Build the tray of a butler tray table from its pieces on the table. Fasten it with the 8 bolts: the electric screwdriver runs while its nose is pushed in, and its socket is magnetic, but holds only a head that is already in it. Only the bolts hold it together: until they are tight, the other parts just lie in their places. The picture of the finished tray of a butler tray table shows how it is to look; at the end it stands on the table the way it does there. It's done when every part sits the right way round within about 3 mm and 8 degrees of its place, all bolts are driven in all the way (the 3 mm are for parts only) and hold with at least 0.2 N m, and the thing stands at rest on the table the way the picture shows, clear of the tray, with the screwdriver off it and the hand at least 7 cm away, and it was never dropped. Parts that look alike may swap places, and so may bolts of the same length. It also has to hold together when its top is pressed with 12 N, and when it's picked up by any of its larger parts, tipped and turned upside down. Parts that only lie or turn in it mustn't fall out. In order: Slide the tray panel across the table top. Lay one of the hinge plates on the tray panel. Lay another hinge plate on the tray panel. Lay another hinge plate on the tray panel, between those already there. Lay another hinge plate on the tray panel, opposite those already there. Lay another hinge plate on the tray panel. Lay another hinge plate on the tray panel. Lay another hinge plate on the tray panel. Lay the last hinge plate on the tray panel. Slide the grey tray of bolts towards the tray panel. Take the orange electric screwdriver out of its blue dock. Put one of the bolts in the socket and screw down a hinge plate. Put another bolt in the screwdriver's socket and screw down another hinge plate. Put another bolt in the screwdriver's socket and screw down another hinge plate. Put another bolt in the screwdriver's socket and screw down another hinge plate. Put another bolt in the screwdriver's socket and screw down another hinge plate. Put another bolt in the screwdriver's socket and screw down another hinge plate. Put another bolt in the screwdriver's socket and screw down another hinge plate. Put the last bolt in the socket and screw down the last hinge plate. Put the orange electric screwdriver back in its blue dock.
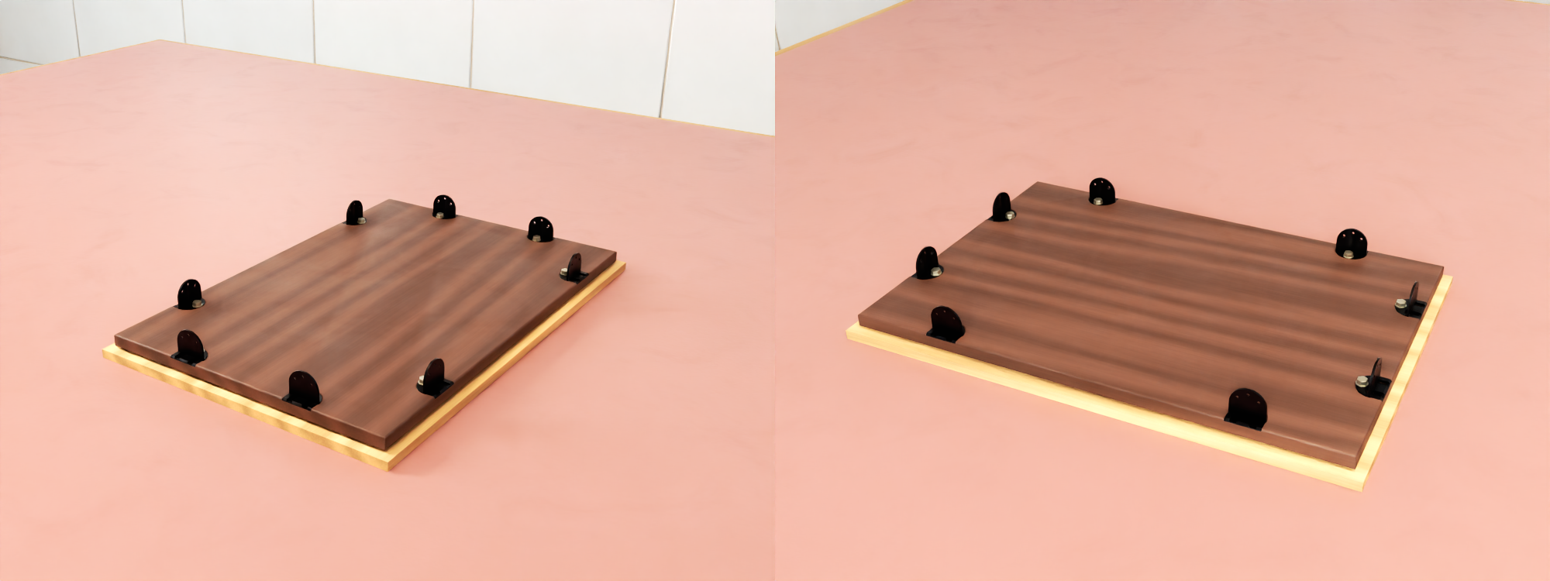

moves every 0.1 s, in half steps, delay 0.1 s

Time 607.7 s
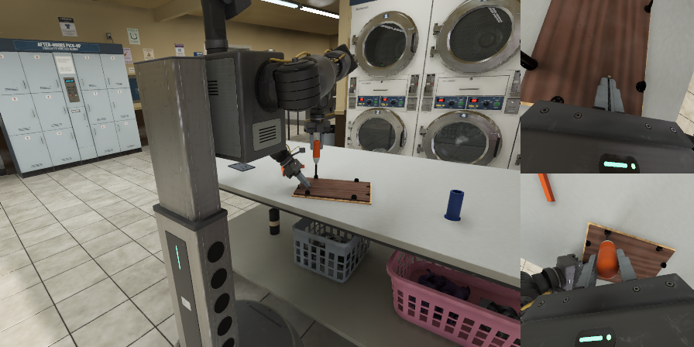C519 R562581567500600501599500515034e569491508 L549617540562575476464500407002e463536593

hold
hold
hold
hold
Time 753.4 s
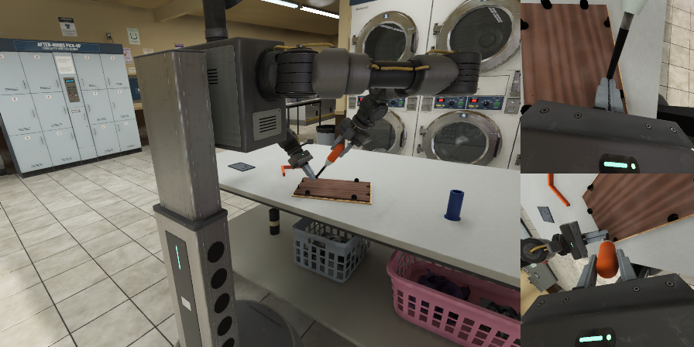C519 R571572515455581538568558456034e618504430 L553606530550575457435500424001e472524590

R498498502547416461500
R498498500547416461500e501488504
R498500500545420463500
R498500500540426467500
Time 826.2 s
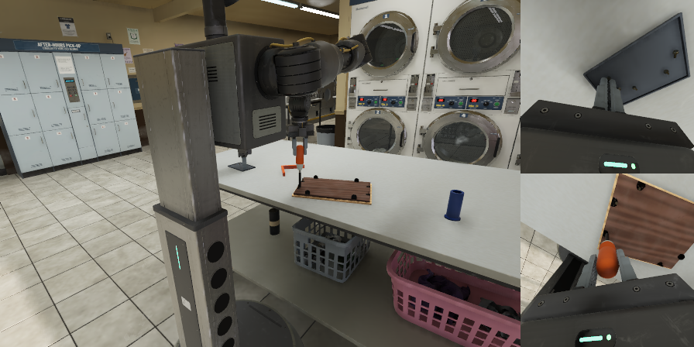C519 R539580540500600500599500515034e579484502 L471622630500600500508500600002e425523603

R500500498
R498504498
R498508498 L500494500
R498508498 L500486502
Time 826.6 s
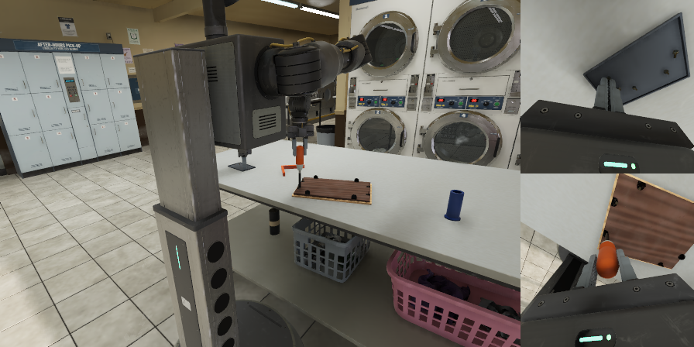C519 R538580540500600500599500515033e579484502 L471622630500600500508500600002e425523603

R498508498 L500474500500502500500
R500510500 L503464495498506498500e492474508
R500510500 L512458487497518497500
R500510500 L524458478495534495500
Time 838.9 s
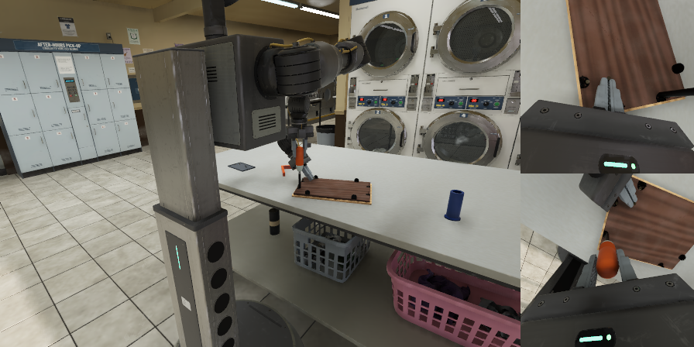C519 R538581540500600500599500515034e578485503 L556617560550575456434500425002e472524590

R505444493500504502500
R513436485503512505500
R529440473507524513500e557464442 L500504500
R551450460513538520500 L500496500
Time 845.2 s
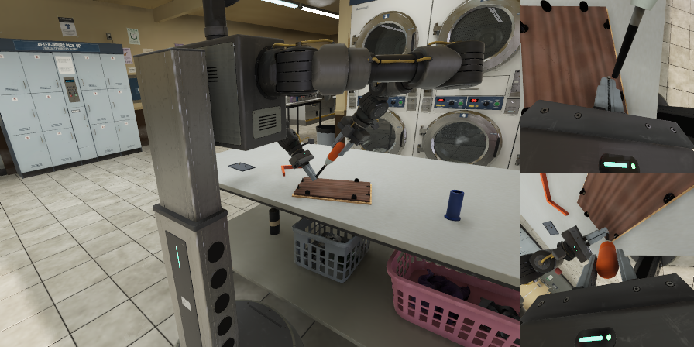C519 R571570513456581538549557434034e618499428 L554605530550575457434500425002e475519589

R507500505
R505500505
R501500506
R501500504
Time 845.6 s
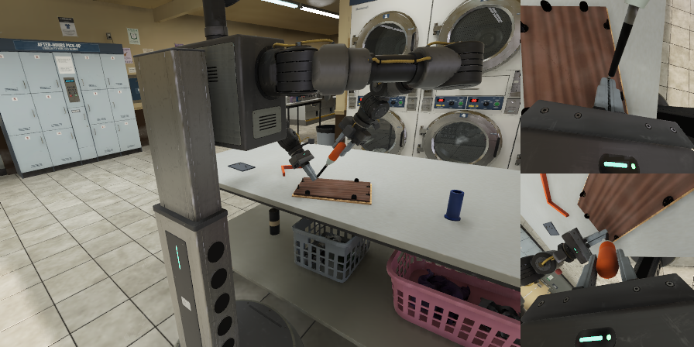C519 R572571514456581538549557434034e618499429 L554605530550575457434500425002e475519589

R500500502
hold
hold
hold
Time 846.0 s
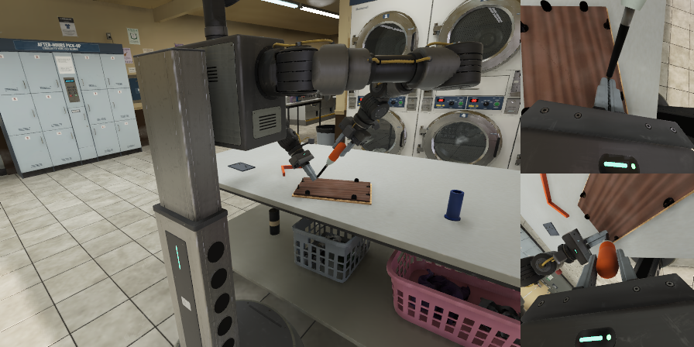C519 R572571514456581538549557434034e618499429 L554605530550575457434500425002e475519589

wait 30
R498500500
R498502502
R497502503
R496502501502498500500
R498500498514478491500
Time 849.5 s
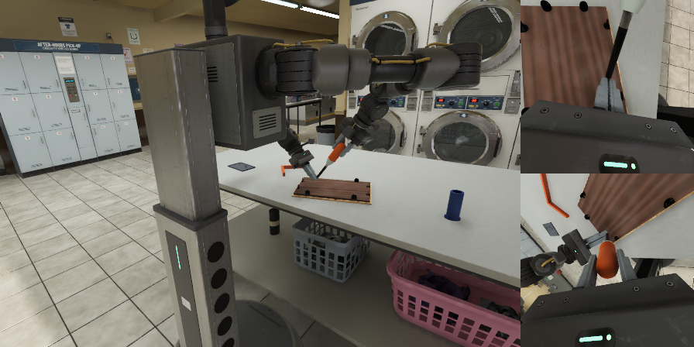C519 R572572515456581538549557434034e618500430 L554605530550575457434500425002e475519589

R498500498526452480500e500492500
R498498498538432469500
R498498500543420464500 L500498500
R498498500545416461500
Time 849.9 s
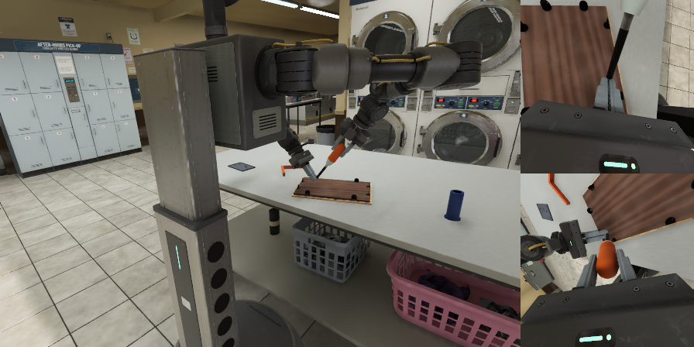C519 R572572514456581538572557460034e618499430 L554605530550575457434500425002e475519589

R498498500547416461500
R498498498545420463500e500490502
R498498498542424466500
R498500498531440473500
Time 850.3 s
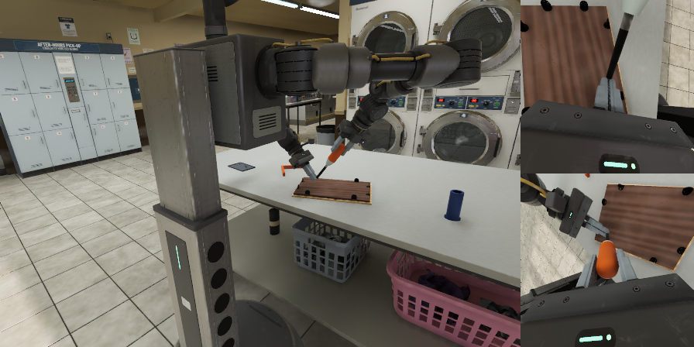C519 R572572514456581538590537525034e618497430 L554605530550575457434500425002e475519589

R498504498522456481500
R500498498512478491500
hold
R500496498500498500500
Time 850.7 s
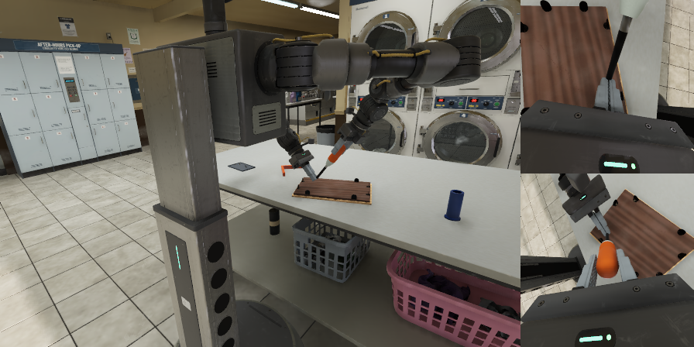C519 R572573514456581538581517557034e618496430 L554605530550575457434500425001e475519589

hold
hold
hold
R500498498
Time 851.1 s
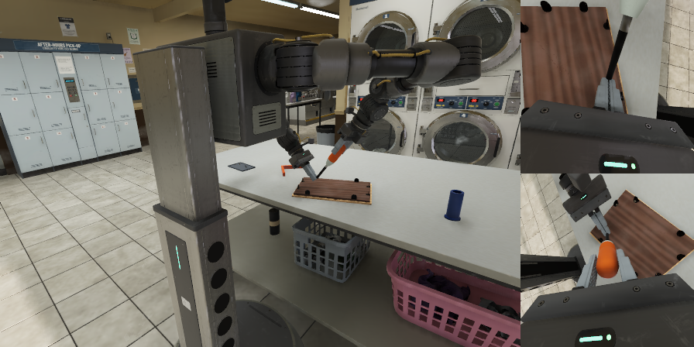C519 R572572514456581538580516557034e618496430 L554605530550575457434500425001e475519589

hold
hold
hold
hold
hold
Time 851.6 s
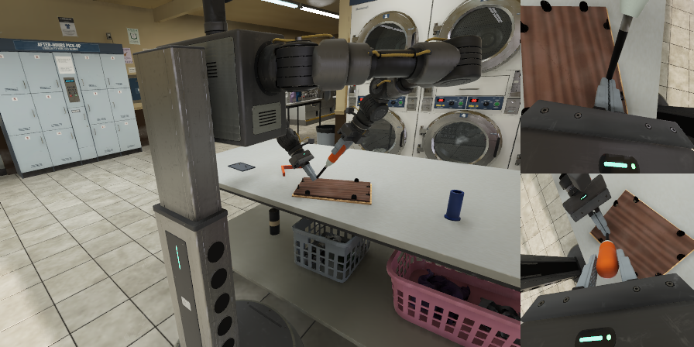C519 R572572514456581538580517557034e618496430 L554605530550575457434500425001e475519589

hold
hold
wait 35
L498500500500500500514
L500500500500500500507
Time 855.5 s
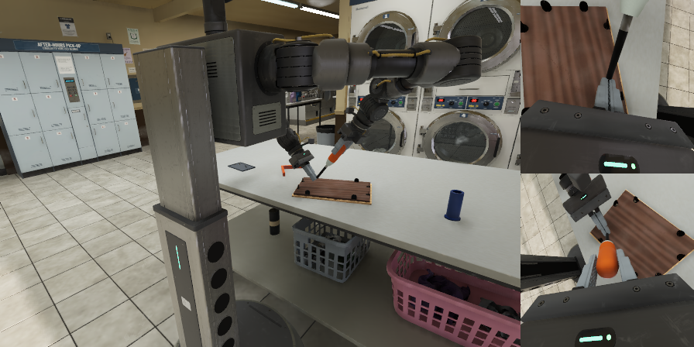C519 R572572514456581539580516557034e618496430 L554605530550575457434500425001e475519589

hold
L500500498
hold
hold
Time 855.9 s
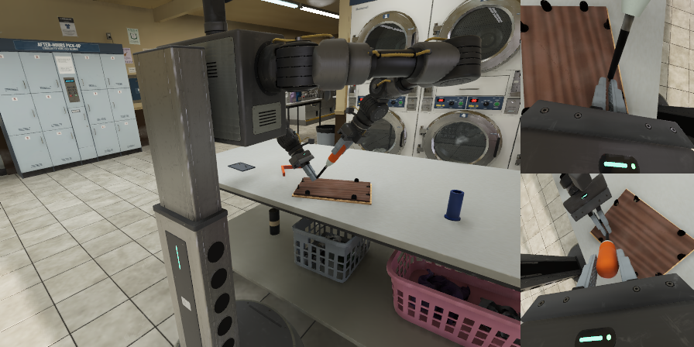C519 R572572514456581538580517557034e618496431 L554606530550575457434500425006e475519589

hold
R502494498 L497496503
R505486495 L493490508
R503478493497502497500 L483482518498496502500
R497470495490506494500 L472474529497492507500
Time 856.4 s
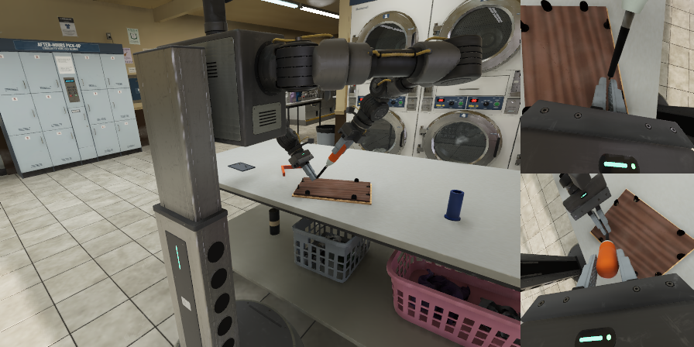C519 R572571514456581538580517557034e618496430 L554605530550575457434500425006e475518589

R476468503481512490500 L459476546495484513500
R454472514470520484500 L451484564490476521500
R434484525462526476500 L441498577486466528500
R418492537456532469500 L433504585485456534500
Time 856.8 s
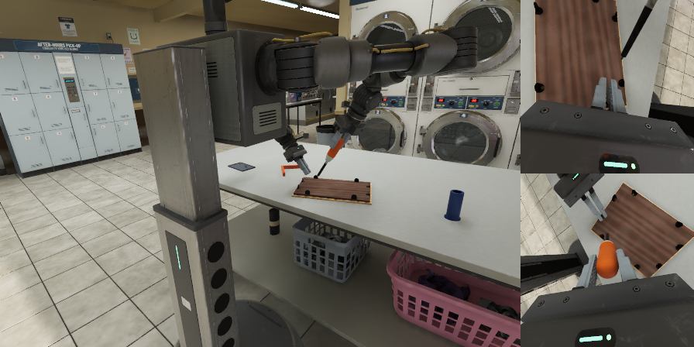C519 R568566514465588530586518548034e617489438 L546601539547578459443492418006e467513595

R413506540458534466500e411440710 L428510590485450536500e444478527
R417518541464532467500 L426512592485448536500
R433526531474524475500 L428514592487448536500
R453530519482518483500 L432516589489446535500
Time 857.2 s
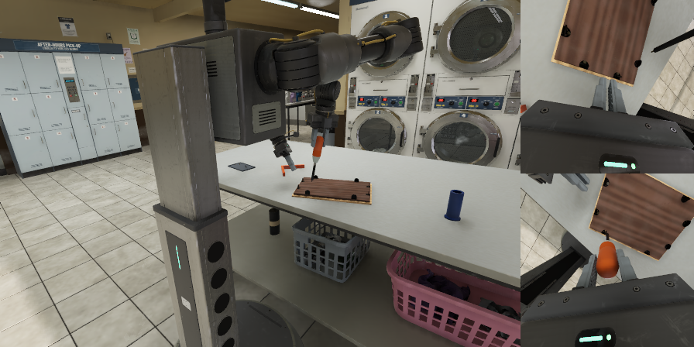C519 R552567522490599508597508524034e602478477 L532602557541584465477472407006e455509600

R477528507492510490500 L435516586491444535500
R492522502 L437514584493444534500
R498512498 L435510584493444532500
L431510587494444530500e463486510
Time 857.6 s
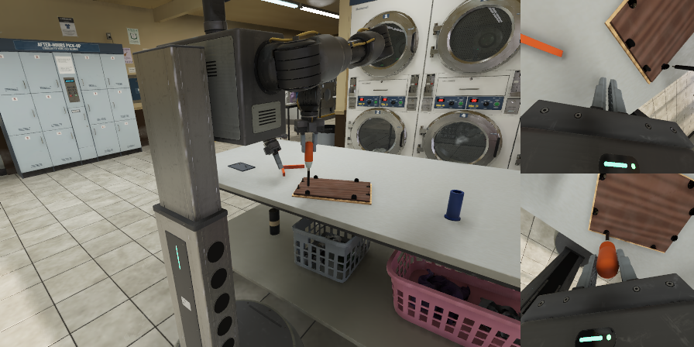C519 R546573524499600500599501515034e591480491 L519605575531591473521465409006e446508604

L428512590496442528500
L427510586498442527500
L429508585500440527500
R500498500 L431512585502440526500
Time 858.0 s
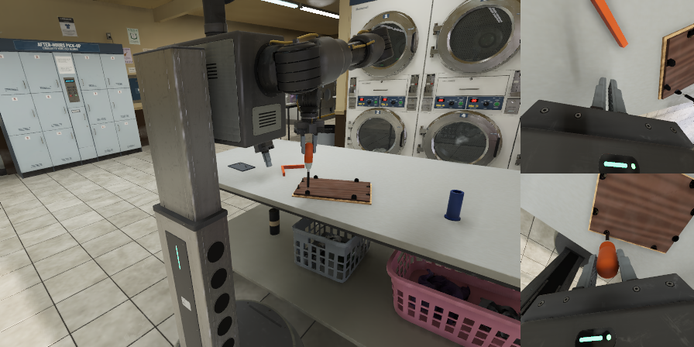C519 R545574524499600500599501515034e591481491 L504608593522595480562470427006e437506605

L431514587503440524500
L431514587505440521500e482498502
L432512589507438521500
L432512591506438519500
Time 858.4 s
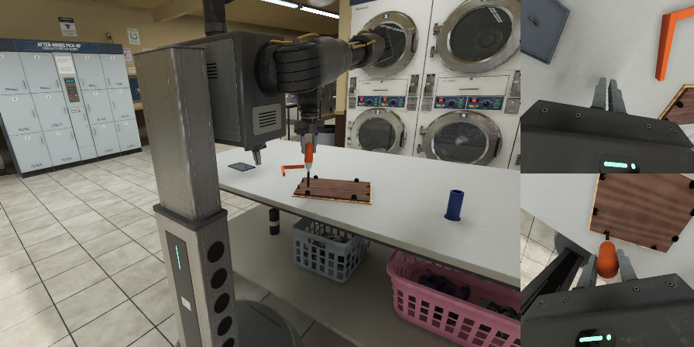C519 R546574524499600500599501515034e591481491 L490610610513599489590484460006e432506606

L439510583508442517500
L444510572509450514500
L455506555508460510500
L467504538506474507500
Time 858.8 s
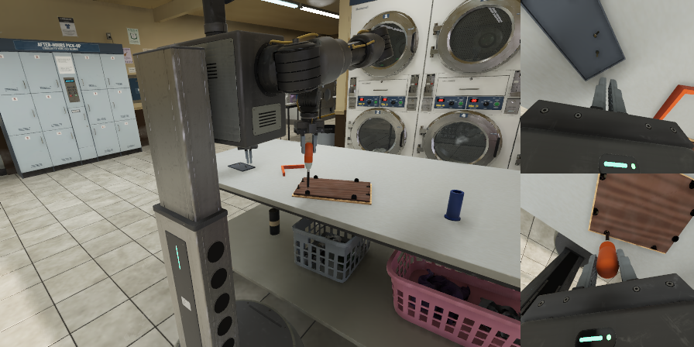C519 R545574524499600500599501515034e591481491 L478612627504600497600496499006e430508606

L482500522503486503500
L493500508500494502500
hold
hold
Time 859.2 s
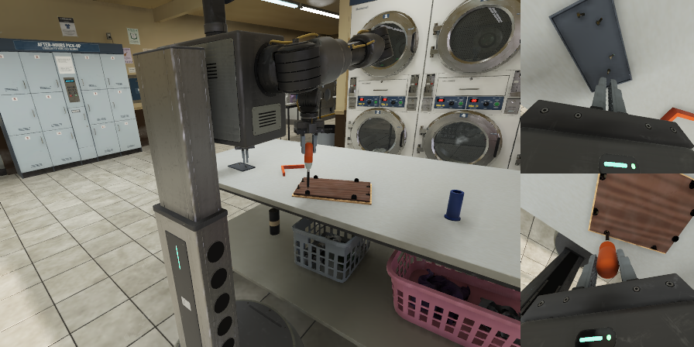C519 R545574524499600500599501515034e591481491 L473613633501600499599499512006e430508606

hold
hold
hold
hold
hold
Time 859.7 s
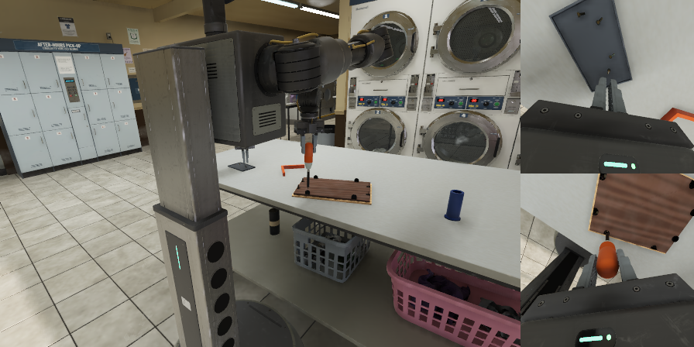C519 R546574524499600500599501515034e591481491 L473613632500600499599500513006e430508606

hold
hold
hold
hold
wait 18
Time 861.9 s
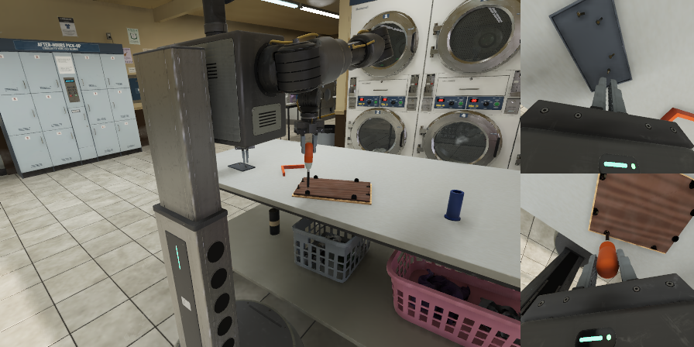C519 R546574524499600500599501515034e591481491 L473613632500600499599500512006e430508606

hold
hold
hold
hold
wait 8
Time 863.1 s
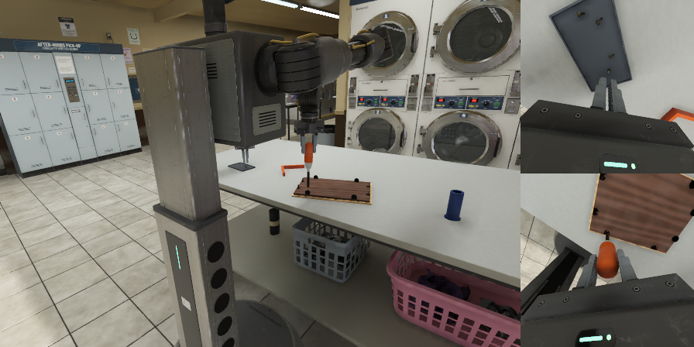C519 R546574524499600500599501515034e591481491 L473613632500600499599500512006e430508606

hold
hold
hold
hold
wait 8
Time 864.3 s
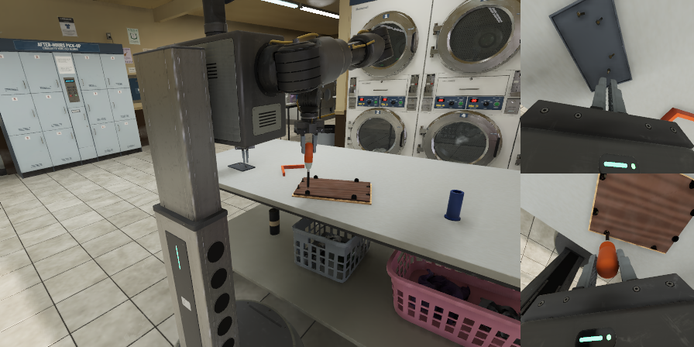C519 R546574524499600500599501515034e591481491 L473613632500600499599500512006e430508606

hold
hold
hold
hold
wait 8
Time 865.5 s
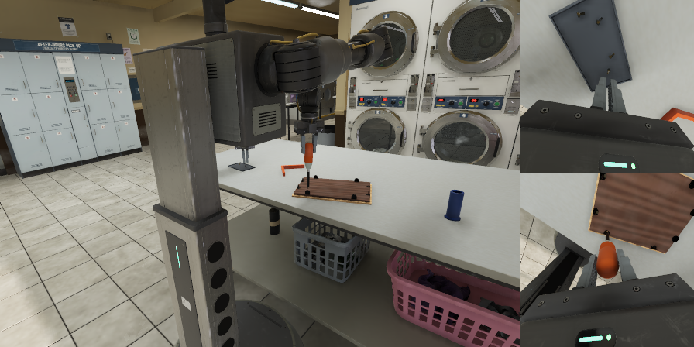C519 R546574524499600500599501515034e591481491 L473613632500600499599500512006e430508606

hold
hold
hold
hold
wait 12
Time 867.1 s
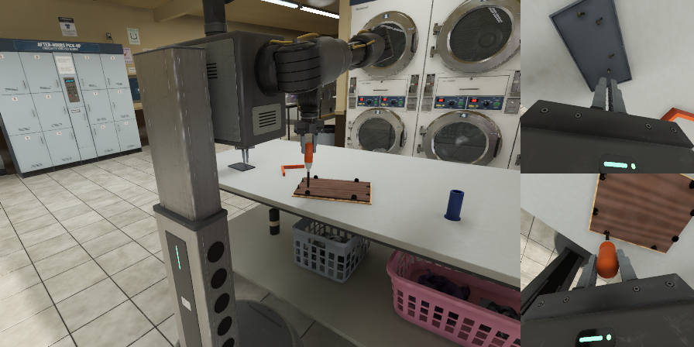C519 R546574524499600500599501515034e591481491 L473613632500600499599500512006e430508606

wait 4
R500504502 L500502500
R501508506 L500506500
R501514506 L500512500502502502500
R501514506 L500516500502504502500
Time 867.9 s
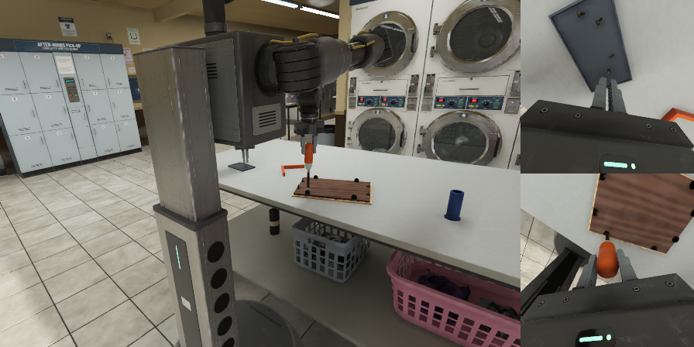C519 R546575525499600500599501516034e591482491 L473613632500600499599500513006e430509606

R498514500 L500520498
R498510498 L498522498500502500500
R495508497 L496520499500502500500
R497504497 L498518500
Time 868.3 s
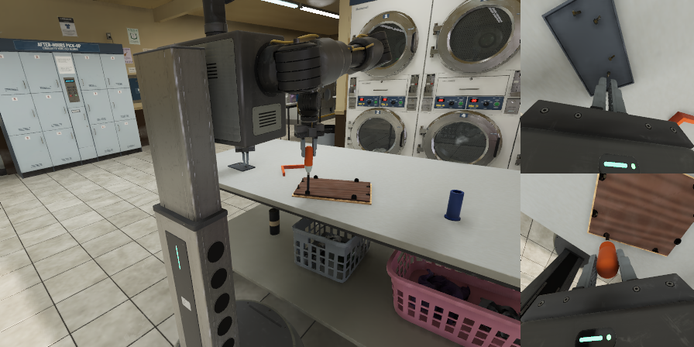C519 R546578525499600500599501515034e591484492 L473617632500600500599500511006e432511605

R498504498 L500516500
L502512500
R500502500 L500508500
R500502500 L500506500
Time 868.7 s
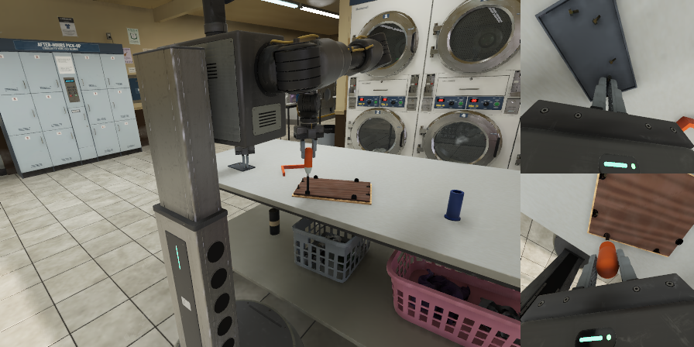C519 R545579525499600500599501515034e591485492 L473621633500600500599500510006e433514605

R500504500 L500504500
L500502500
R500500500
hold
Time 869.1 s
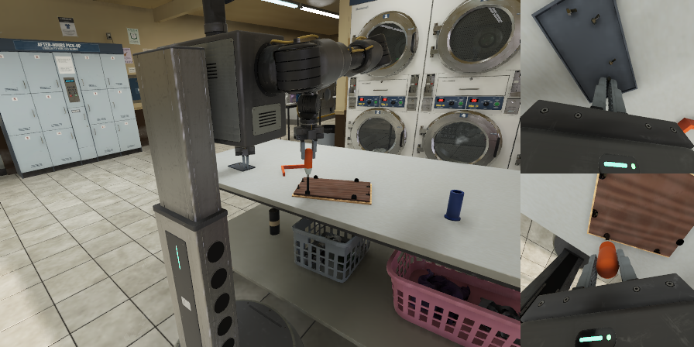C519 R545580525499600500599501515034e591486493 L473622633500600500600500510006e433514604

L500502500
hold
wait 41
L500502500500500500494
hold
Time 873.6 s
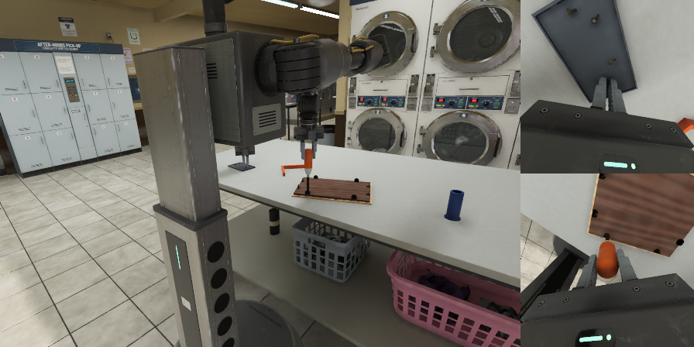C519 R545580525499600500599501515034e591486493 L473622633500600500600500510006e433514604

hold
hold
hold
R500502498
R500506498 L498500500
